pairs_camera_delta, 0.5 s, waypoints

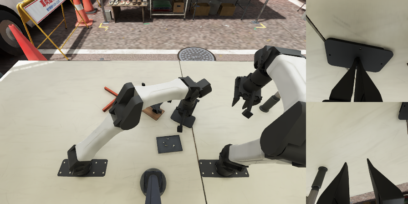R 372 17 597, 8 41 91, -95 -25 20, 40. L 160 79 727, 16 36 92, -87 -39 31, 5. Camera 639, 0 -62 -78

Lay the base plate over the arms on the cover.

R: position x=+0 y=+0 z=+0 | L: position x=+1 y=-3 z=-9 rotation rx=-0.3 ry=-0.5 rz=+0.3 grip=-5
